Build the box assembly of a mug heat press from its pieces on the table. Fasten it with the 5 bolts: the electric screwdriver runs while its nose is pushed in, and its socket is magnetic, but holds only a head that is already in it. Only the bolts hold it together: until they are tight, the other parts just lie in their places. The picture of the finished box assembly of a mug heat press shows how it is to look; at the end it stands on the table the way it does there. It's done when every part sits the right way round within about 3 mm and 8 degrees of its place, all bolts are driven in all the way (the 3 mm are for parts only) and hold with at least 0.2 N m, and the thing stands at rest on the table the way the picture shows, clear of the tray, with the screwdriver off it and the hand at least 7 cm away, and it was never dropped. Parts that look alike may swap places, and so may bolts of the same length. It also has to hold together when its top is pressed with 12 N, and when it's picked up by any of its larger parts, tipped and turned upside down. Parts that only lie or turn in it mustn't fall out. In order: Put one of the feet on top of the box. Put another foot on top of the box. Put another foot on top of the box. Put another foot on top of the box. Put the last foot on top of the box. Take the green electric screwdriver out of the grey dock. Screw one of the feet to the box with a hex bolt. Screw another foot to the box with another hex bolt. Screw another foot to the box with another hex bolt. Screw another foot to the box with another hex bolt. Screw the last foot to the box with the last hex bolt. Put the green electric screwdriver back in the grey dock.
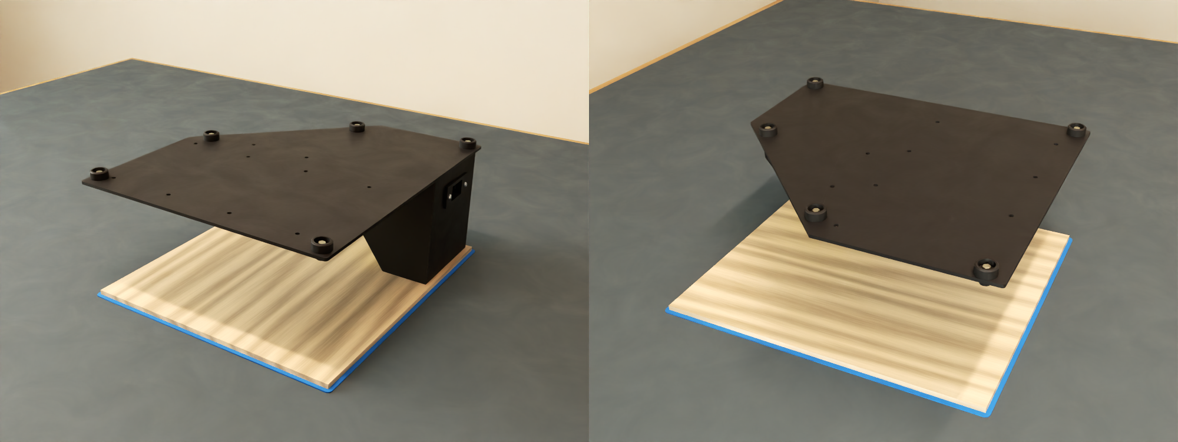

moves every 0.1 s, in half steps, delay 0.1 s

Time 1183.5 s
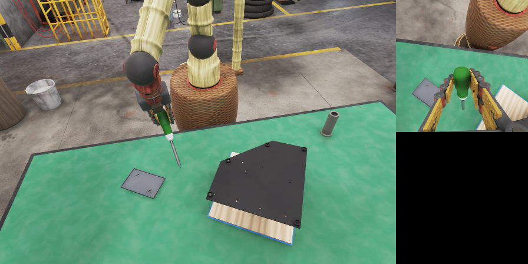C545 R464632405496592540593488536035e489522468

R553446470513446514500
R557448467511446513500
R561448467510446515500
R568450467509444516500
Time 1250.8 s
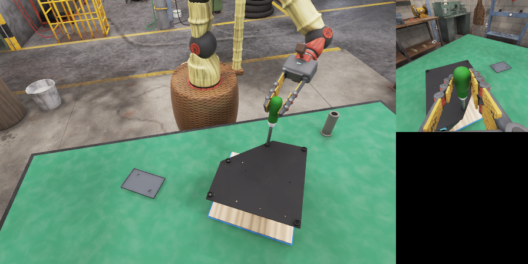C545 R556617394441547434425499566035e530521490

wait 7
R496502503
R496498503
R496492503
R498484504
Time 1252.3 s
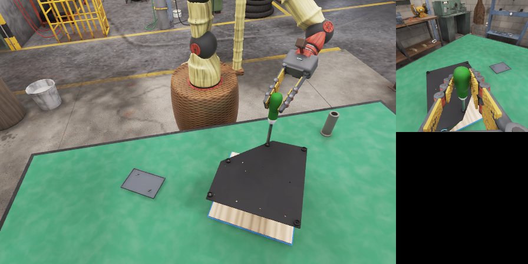C545 R553612393442550435425500566035e525518493

R428470474509508491500
R412480466513510489500
R402486463514510487500
R401494464514510487500
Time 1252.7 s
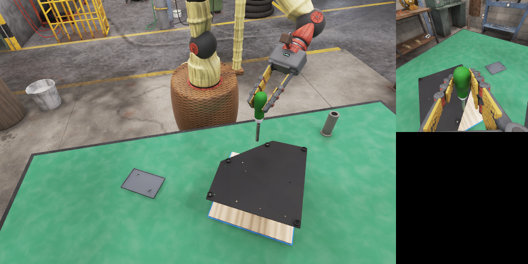C545 R537608386442559444430499571035e516515494

R403496465513510489500
R405502466515510490500
R403504465516510488500
R401504464516510488500
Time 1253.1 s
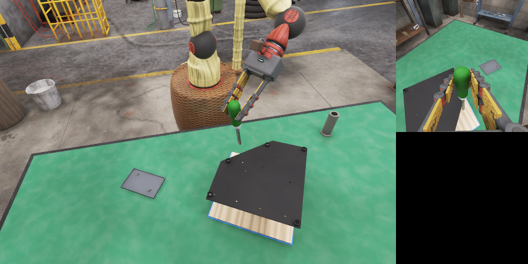C545 R517609379445570455434497575035e511513493

R399506463514510487500
R401512464513510489500
R401522464515510490500
R403530465515510490500
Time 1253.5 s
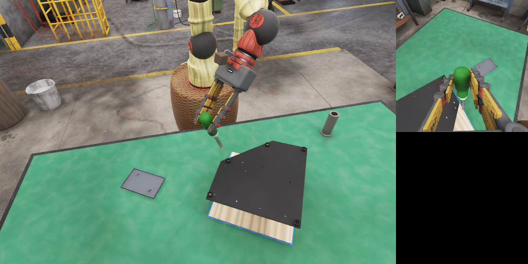C545 R497612371448579466440494579035e507513486

R403534465515508490500
R405540466513508489500
R405542469513508489500
R407544470515508490500
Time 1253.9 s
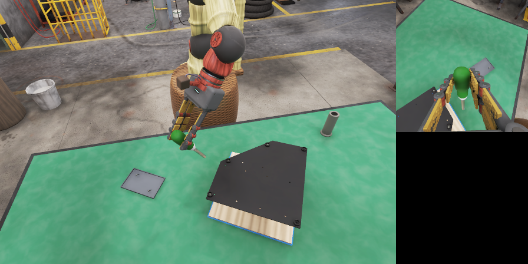C545 R478620363453586478444490582035e502517474

R407544470515508490500
R409546471515508490500
R410546469514508492500
R410544469514508492500
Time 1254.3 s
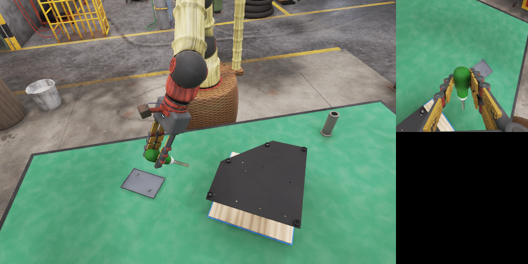C545 R459630356459591491448485584035e495523458

R410544469514508492500
R411542472513508489500
R410544474513508489500
R409546478515508490500
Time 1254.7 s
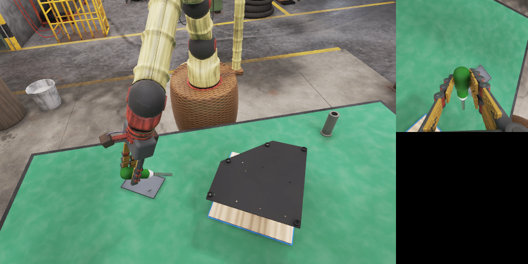C545 R440640350466594503451480585035e484534443

R409548478514506492500
R411548475514506492500
R413546475514506492500
R415548476515506490500
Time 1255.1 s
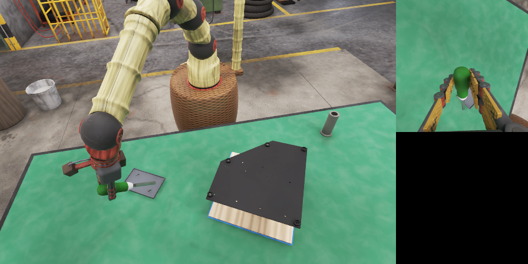C545 R421651344474595515454474585035e471551429

R424548481514506492500
R439546487511506492500
R460538494507504495500
R481530501
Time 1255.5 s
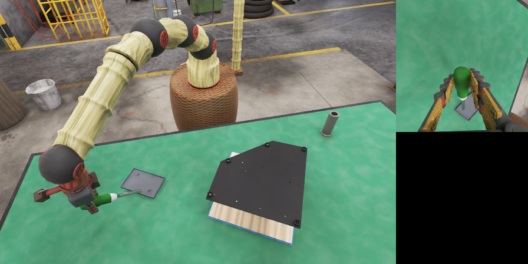C545 R408662340481595524456469584035e460571420

R495520504
R504512505500500500500
R507506504
hold
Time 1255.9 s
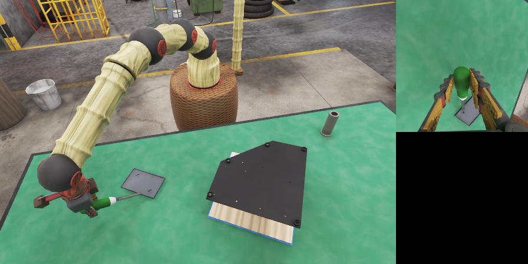C545 R407666341481595525456469584035e460573419

R503498504
hold
hold
hold
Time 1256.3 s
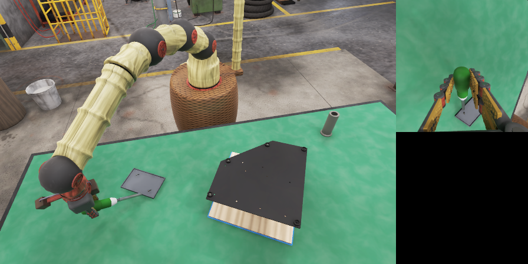C545 R407666341481595525456469584035e460573419

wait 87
R505496507
R510500510
R517502514
R523502517
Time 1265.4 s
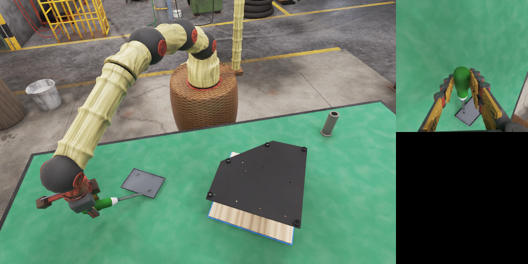C545 R408667342481595525456469584035e461571420

R522502519
R517502514
R514500512503500499500
R510500510
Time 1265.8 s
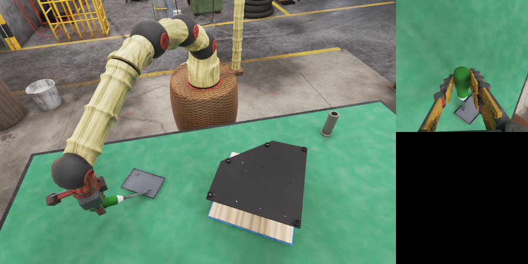C545 R412668344481595525456469584035e462568421

R513500514
R514498517
R518496521
R517496523497500501500
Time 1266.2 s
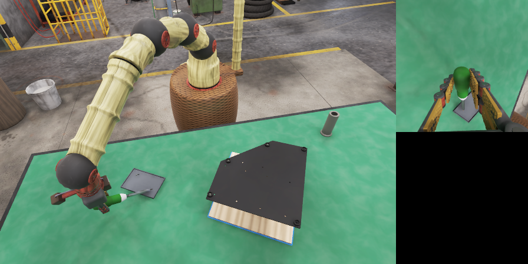C545 R414669347481595526455468584035e464565422

R518498521
R518498521
R517498519
R518496521
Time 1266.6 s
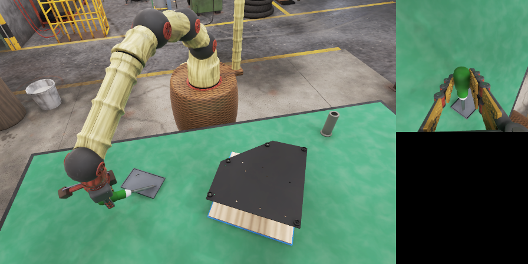C545 R418669351482595525455469584035e465561425

R518496521
R516496520
R515496519
R512496516
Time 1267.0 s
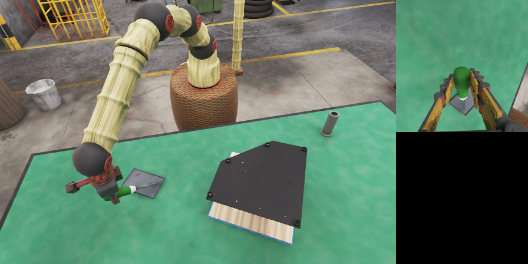C545 R421669354482595525455469584035e467557427

R513496514
R511496513
R510496510
R509496509501502503500
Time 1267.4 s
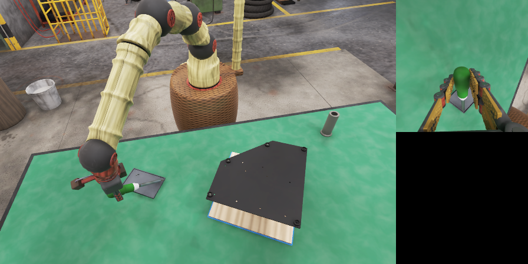C545 R423669357482595525455469584035e468555428

R506496506505504507500
R506494506509508512500
R506496506507506508500
R506496506497500501500
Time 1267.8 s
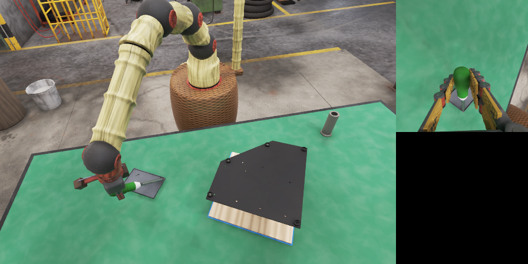C545 R424669357478593531460463584035e470557426

R503494506487492491500
R503492506479486484500
R503492506481488485500
R504492505490492490500
